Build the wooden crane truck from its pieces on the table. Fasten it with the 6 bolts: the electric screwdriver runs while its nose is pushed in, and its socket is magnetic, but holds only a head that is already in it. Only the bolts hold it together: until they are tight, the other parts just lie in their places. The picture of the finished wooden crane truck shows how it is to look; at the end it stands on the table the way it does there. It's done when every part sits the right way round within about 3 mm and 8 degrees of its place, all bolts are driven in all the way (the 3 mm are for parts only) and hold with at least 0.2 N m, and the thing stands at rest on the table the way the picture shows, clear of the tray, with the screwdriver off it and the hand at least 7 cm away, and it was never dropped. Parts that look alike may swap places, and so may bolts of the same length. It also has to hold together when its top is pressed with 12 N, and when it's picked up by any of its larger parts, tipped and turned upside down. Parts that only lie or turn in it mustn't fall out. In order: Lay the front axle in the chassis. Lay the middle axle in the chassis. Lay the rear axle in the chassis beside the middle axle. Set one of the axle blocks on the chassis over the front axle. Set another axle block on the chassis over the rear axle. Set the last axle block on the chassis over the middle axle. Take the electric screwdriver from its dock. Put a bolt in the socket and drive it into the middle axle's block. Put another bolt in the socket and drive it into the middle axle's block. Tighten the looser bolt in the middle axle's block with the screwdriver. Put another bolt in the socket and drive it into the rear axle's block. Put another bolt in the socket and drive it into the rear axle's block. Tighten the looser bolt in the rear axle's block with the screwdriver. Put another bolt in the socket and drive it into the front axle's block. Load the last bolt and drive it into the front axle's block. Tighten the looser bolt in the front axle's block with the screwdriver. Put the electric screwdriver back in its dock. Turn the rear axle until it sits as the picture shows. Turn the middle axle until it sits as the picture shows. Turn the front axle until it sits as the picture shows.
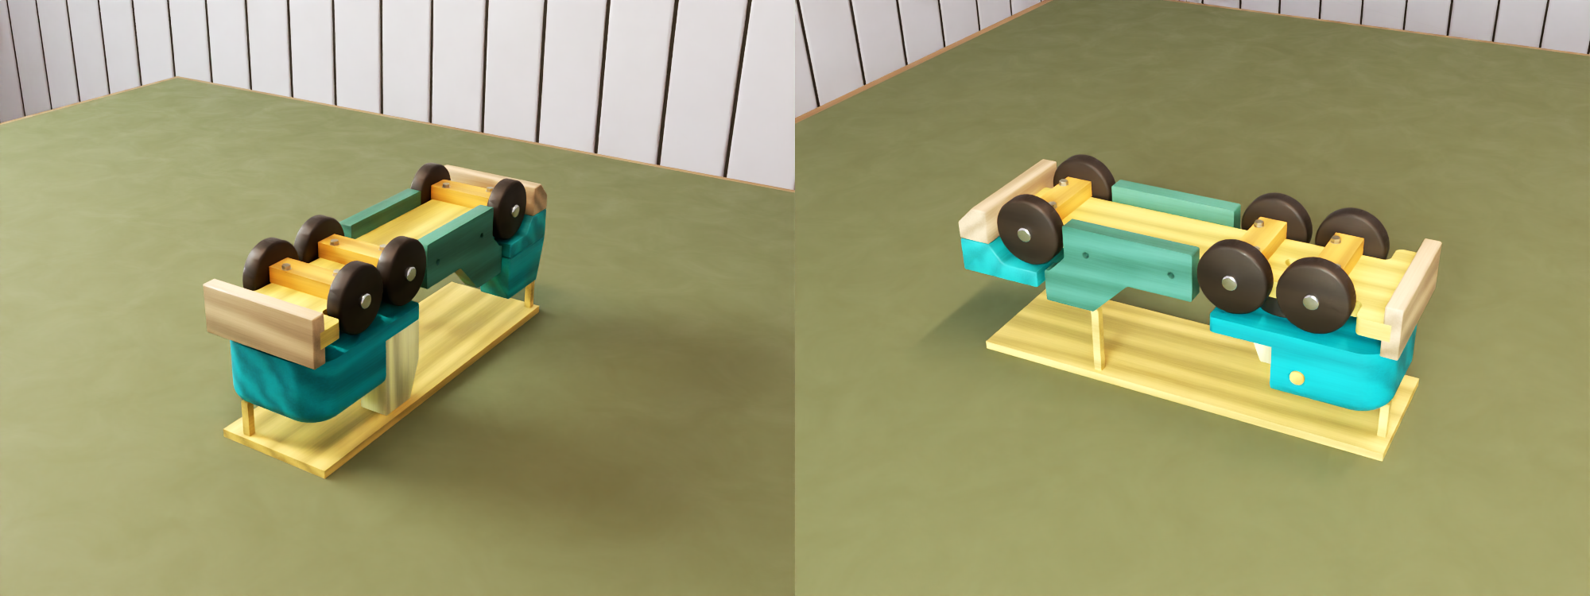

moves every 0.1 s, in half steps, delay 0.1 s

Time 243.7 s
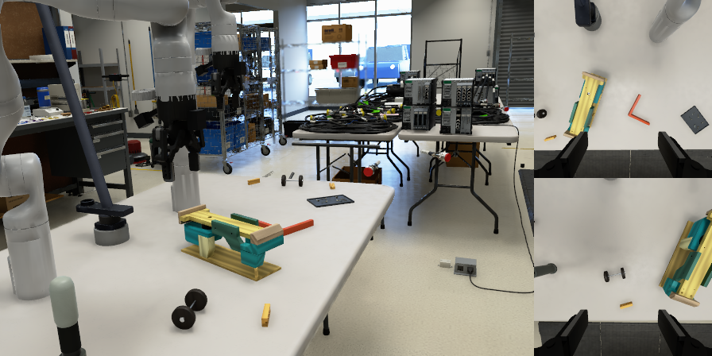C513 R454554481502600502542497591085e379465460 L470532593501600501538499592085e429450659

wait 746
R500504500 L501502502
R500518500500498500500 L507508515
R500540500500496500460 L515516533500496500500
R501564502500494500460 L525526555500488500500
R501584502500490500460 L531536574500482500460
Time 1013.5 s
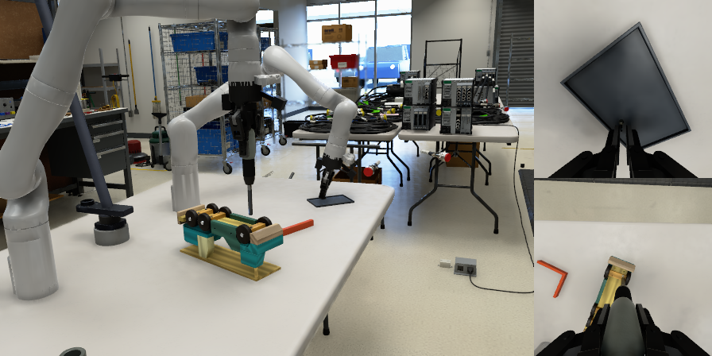C513 R487550524497600499460498408034e409463512 L547622675473596508473500404008e507500694

hold
L501500497
L499504504
hold
R500498500 L500504500
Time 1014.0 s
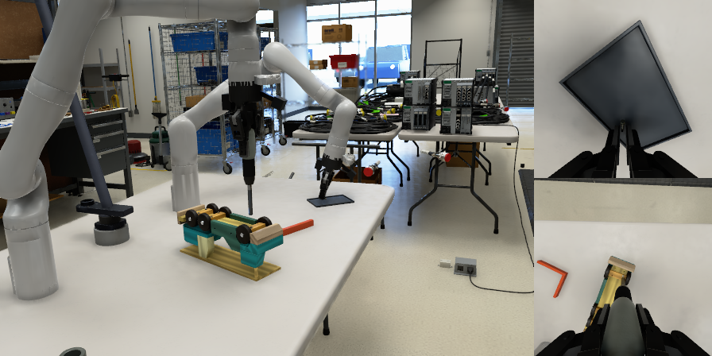C513 R487550524497600499460498408034e409463512 L546623675472596508473500404008e507497687

hold
L500506500500500500495
hold
hold
hold
hold
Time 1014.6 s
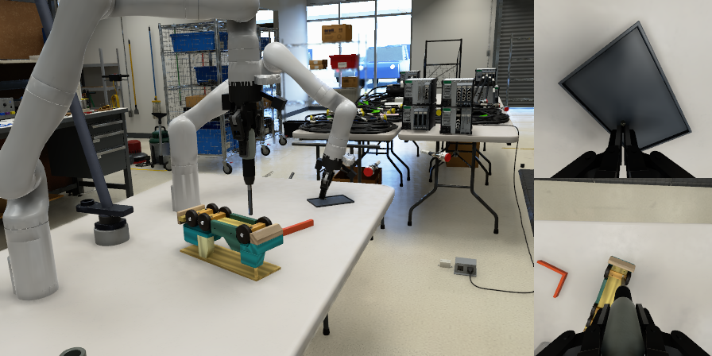C513 R487550524497600499460498408034e409463512 L547623675473596508473500404002e507497687

hold
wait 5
Le503490459
hold
hold
hold
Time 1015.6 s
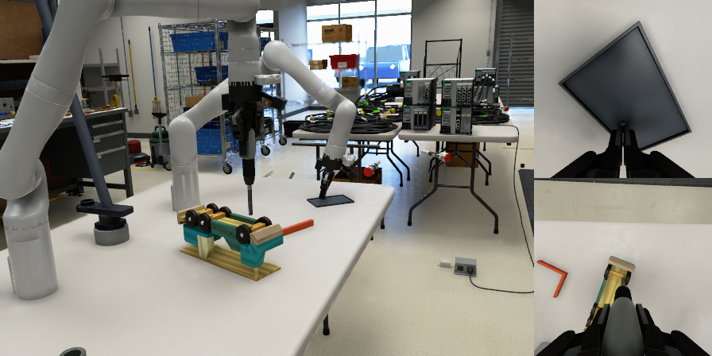C513 R487550524497600499460498408034e409463512 L547623675473596507473500404002e507495682

hold
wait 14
R499496503 L498496501
R497492505 L498478501
R496486512500502500500 L496458493498500501500
R494482515500504500500 L490448478496504501500
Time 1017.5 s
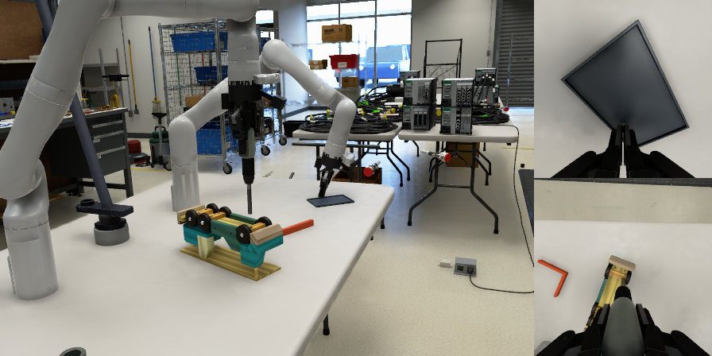C513 R487549526496600499460498408034e409463512 L546618674473596507473499404002e505493682

R493480517498506501500 L473450456489512504500
R489474518500508500500 L457450434477522506500
R487468523500510500500 L448448422467530507500
R487464525499512498500 L446452415460534507500
R488464527500512500500 L445454413457536504500
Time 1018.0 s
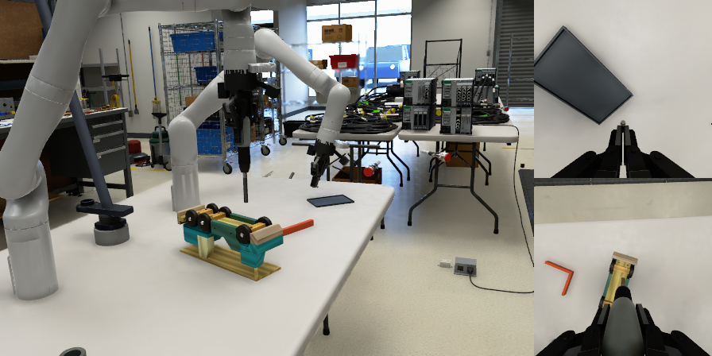C513 R484543530496600499453498412034e407462514 L537606659469595495456481412002e499485684

R487462530500514500500 L443454412456536502500
R487462530500514500500 L442456410454536501500e476494546
R486460532500514500500 L442456410453536499500
R485462530500514500500 L440458410454534496500
R483462531501514502500 L442460410453532493500
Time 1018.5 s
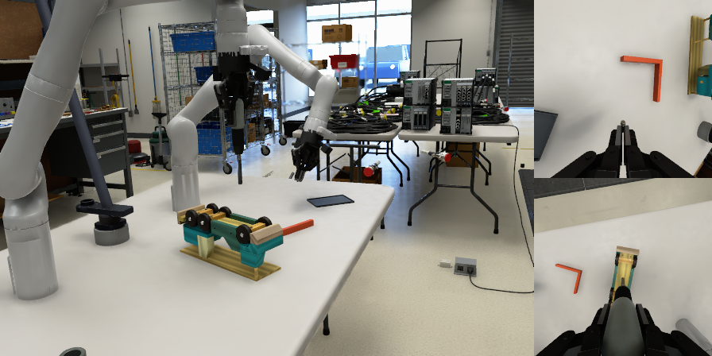C513 R480532539497600500441498419034e404461518 L519593633463587468429451449002e491481695

R484462533501514502500 L444462409453532491500e488516553
R486464532500512500500 L444464409452530489500
R485466530500512500500 L442462410453528484500
R485468530500512500500 L442462410452526482500
R488474527500512500500 L442462410451526481500
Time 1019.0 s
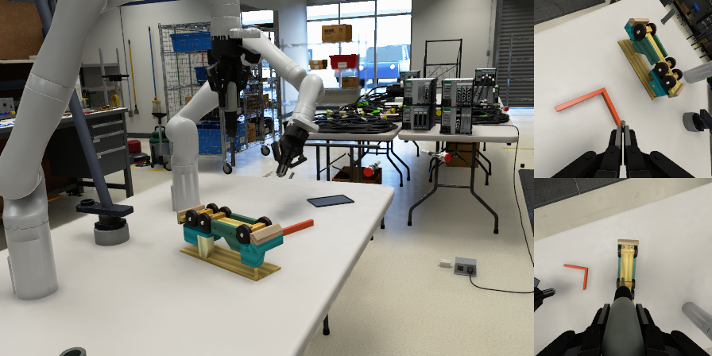C513 R476524546497600500433498426034e403461521 L505583611461575447415448489002e489484704

R489480525500510500500 L442462410451524481500
R490486520501508502500 L443462407451522479500
R490490520 L445466405451520474500
R494500513500502500500 L443468405452518472500
R495510510500502500500 L441468406452516472500
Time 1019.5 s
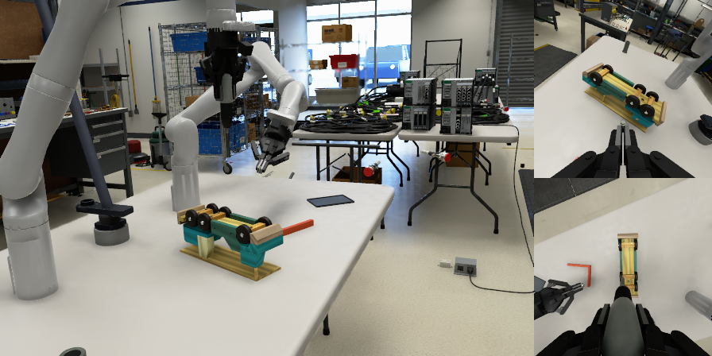C513 R473520552496600500428497431034e403461524 L488573584461554426408474530002e496500714

R497516505500502500500 L444472409458512474500
R499516503 L447478412466508480500
R500516500 L454490420478504486500
R500516500 L465506434490500495500
R499516498 L476514447
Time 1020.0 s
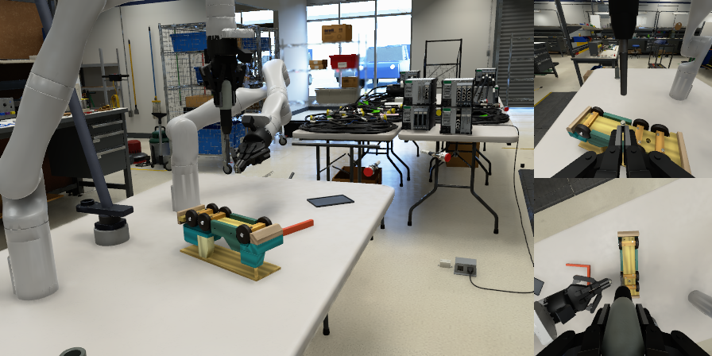C513 R473525553496600500427497431034e401460524 L475569562462540417409498540002e510513705

R499510498 L481518458
R499506498 L486514471
L494508487
hold
L500500500
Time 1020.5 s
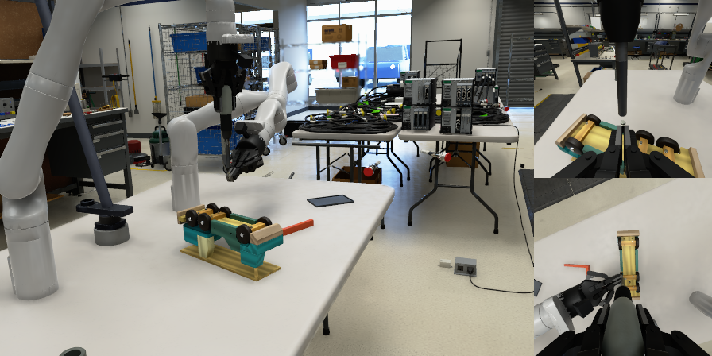C513 R473527553496600500427497432034e401460524 L472571556462539416408497540002e514515698

hold
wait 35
R500500500
hold
R498500501
R498500501
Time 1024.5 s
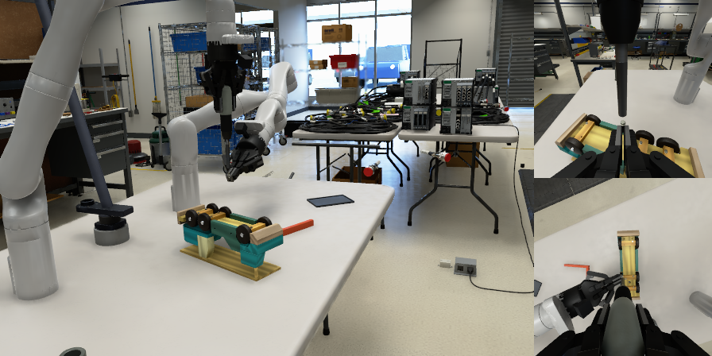C513 R473527553496600500427497432034e401460524 L472571556462540416408497540002e514515698

R501500502
hold
R500500500
hold
R500502500
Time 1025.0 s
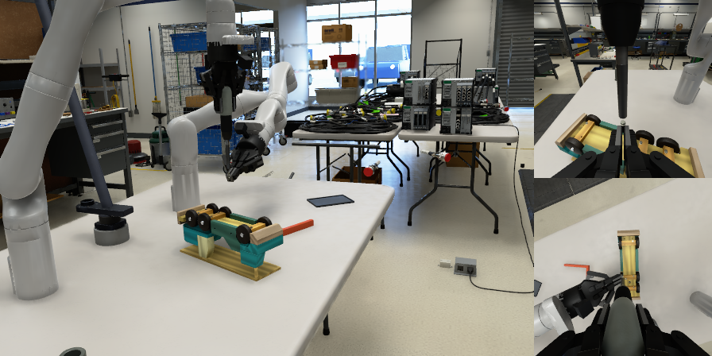C513 R473528553496600500427497431034e401460524 L472571556462540416408497540002e514515698

R500502500
R500502500
R500502500
R500502500
R500502500
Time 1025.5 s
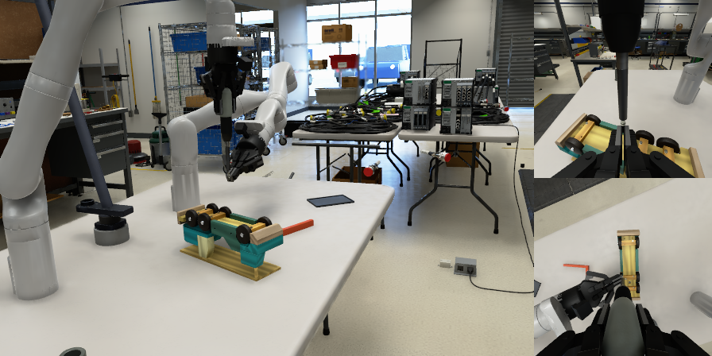C513 R473529553496600500427497432034e401460524 L472571556462540416408497540002e514515698

R500502500
R500502500
R500502500
R500502500
R500502500
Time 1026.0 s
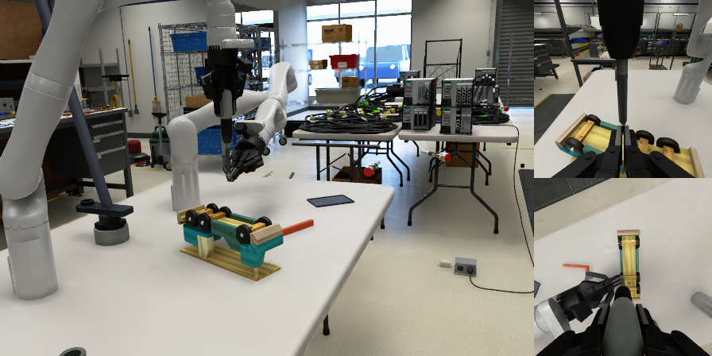C513 R473530553496600500427497432034e401460524 L472571556462540416408497540002e514515698

hold
hold
R500500500
R500502500
R500502500
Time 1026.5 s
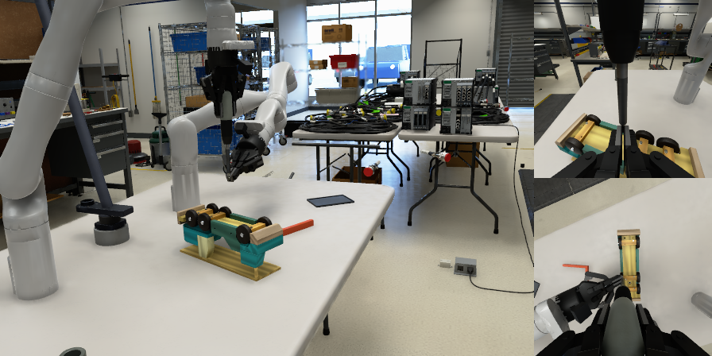C513 R473531553496600501427498432034e400460524 L472571556462540416408497540002e514515698

R500502500
L500498500
R501504502
hold
hold
R500502500
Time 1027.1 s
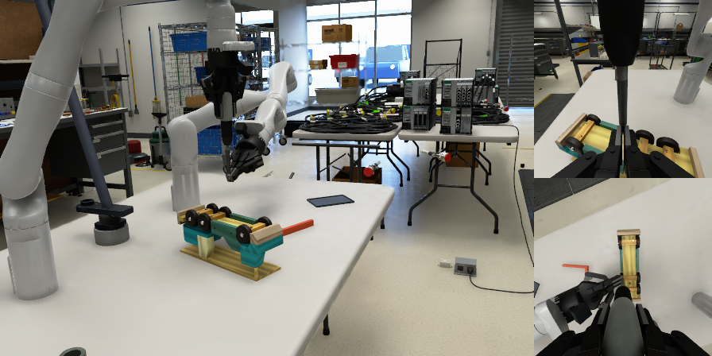C513 R473531554496600500427497432034e401460524 L472571556463540416408497540002e514515698

hold
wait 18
L500498500497500499514
L500498500497500499508
hold
hold
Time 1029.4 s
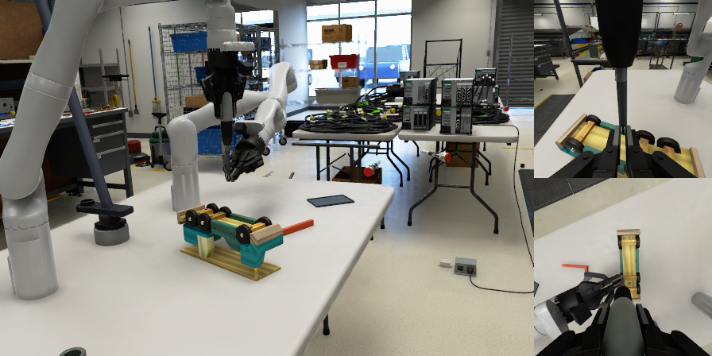C513 R473532554496600500427497431034e401460524 L472571556463539416408498540018e514515698

hold
L500502500
hold
hold
hold
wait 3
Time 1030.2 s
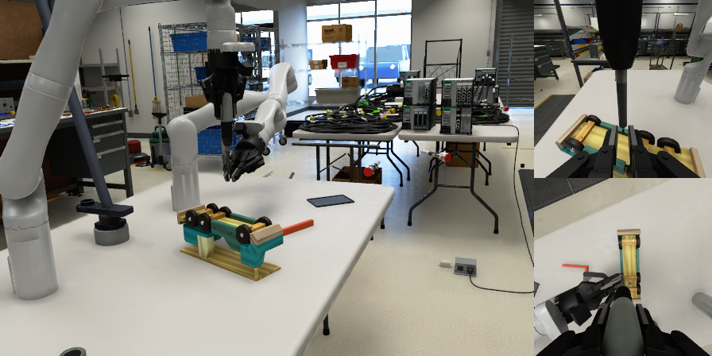C513 R473532554496600500427497432034e400460524 L472571556463539416408498540014e514516698

hold
hold
hold
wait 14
L501498502
L506492513
